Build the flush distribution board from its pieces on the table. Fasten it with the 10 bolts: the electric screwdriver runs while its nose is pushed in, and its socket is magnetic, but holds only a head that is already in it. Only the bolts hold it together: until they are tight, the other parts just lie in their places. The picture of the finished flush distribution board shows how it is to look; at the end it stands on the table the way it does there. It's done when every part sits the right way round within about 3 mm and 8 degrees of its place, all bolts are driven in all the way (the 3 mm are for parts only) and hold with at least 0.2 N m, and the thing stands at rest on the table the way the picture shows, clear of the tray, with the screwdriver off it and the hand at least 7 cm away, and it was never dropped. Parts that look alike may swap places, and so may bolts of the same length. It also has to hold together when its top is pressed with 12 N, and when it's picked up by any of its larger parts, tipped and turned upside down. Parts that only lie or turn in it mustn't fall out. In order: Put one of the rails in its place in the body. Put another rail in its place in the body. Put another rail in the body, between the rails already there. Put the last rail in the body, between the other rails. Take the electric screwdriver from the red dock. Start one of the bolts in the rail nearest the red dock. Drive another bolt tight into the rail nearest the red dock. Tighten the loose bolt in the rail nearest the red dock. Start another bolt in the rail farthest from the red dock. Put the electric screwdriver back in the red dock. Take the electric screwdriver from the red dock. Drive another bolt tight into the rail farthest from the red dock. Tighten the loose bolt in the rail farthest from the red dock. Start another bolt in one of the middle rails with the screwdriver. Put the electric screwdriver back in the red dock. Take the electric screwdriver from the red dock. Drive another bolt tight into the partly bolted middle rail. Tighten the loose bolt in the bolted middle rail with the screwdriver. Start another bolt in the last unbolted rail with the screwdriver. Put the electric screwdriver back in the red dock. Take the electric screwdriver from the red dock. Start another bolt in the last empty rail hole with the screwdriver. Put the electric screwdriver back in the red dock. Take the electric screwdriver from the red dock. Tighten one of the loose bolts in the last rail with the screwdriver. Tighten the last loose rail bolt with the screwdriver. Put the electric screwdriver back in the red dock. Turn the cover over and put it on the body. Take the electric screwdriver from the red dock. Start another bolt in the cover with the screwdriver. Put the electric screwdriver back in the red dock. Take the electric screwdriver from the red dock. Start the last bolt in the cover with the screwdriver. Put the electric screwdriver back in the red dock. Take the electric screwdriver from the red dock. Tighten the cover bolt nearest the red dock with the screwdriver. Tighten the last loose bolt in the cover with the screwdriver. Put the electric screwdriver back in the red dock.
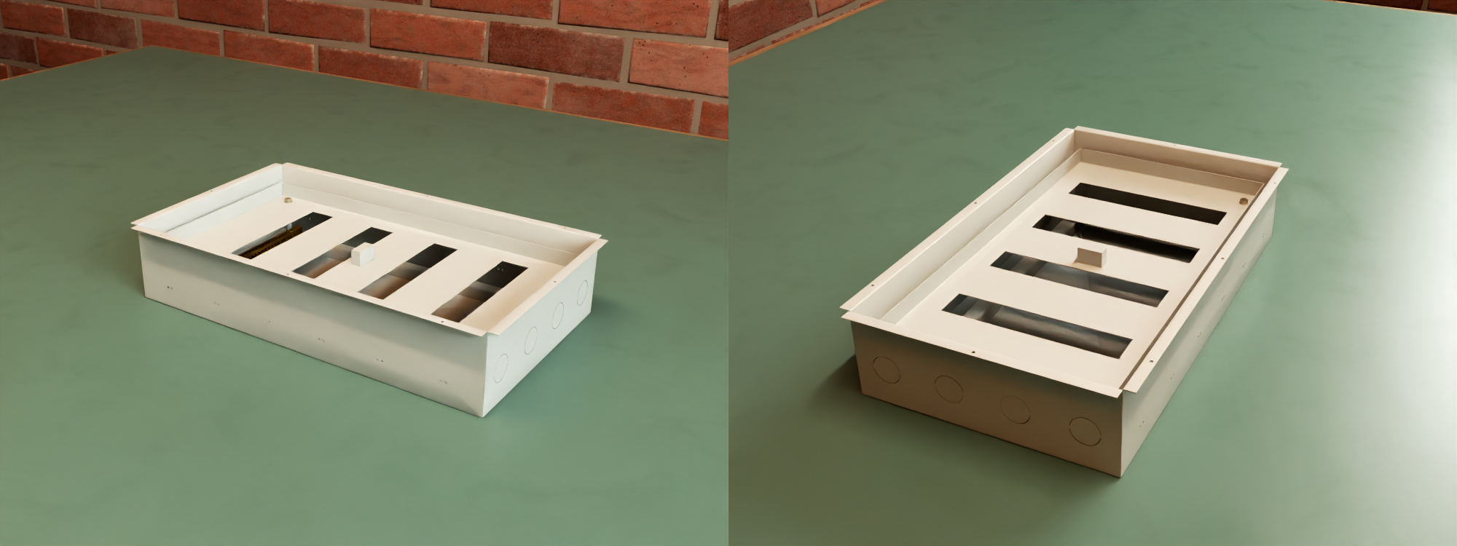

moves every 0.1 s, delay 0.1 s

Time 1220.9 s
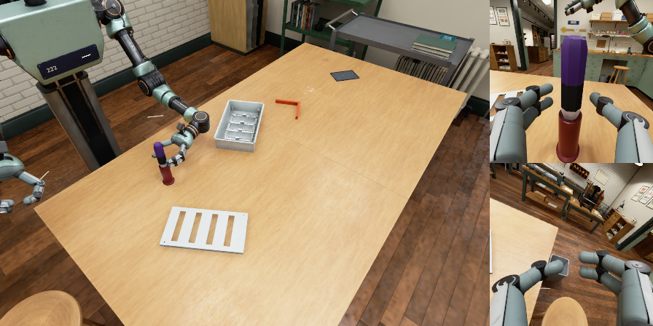C546 R374628342560535428446452431020t500481629i512518631m488518631e287656419 L421687438445505417417500555054t500536646i512465647m488465647e393666538

Lt500494500i500505500m500505500
Lt500494500i500505500m500505500
Lt500494500i500506500m500505500
Lt500494500i500506500m500505500
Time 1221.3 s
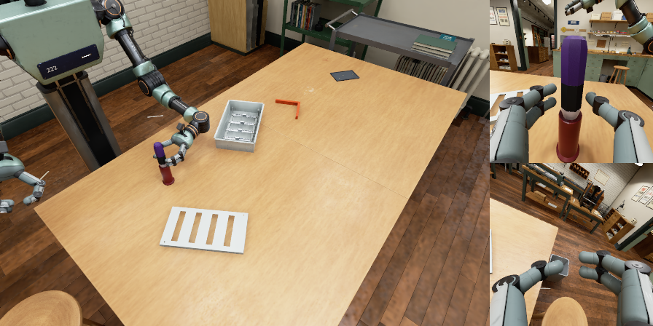C546 R374628342560535428446452431020t500481629i512518631m488518631e287656419 L421687438445505417417500555042t500529646i512471647m488470647e393666538

Lt500494500i500506500m500505500
Lt500494500i500506500m500505500
Lt500494500i500506500m500505500
Lt500499500i500506500m500505500
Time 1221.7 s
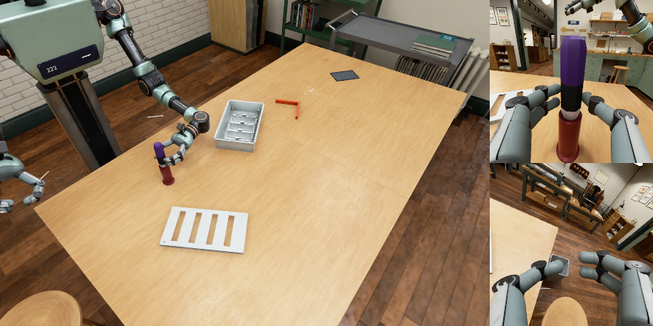C546 R374628342560535428446452431020t500481629i512518631m488518631e287656419 L421687438445505417417500555029t500523646i512477647m488476647e393666538

Li500501499m500505500
Lt500496499i500502499m500501500
Lt500486495i500508497m500507497
Lt500478491i500516495m500513495
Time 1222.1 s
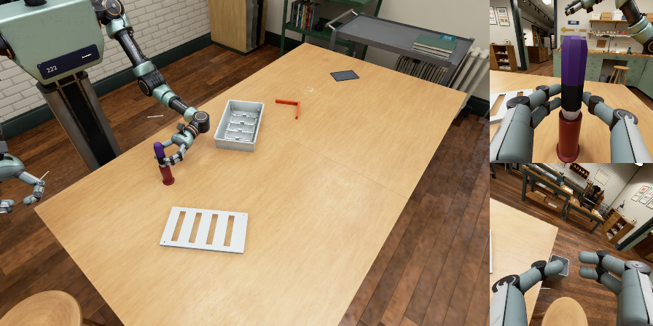C546 R374628342560535428446452431020t500481629i512518631m488518631e287656419 L421687438445505417417500555027t500523646i512478647m488478647e393666538

Lt500474488i500520492m500518493
Lt500475489i500520493
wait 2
L500499501
hold
